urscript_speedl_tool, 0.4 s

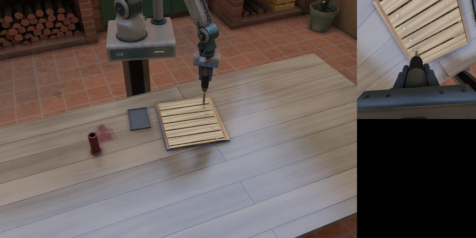R 119 904 1300, 0 100 1, -98 0 19, 34. Base. Camera 1097, 0 66 75, 100 0 0

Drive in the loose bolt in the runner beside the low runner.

speedl(in_tool([0.004, -0.002, 0.014, 0.00, 0.00, 0.00]), a=5)
rq_move(199)
set_base([0.000, 0.000, 0.000])
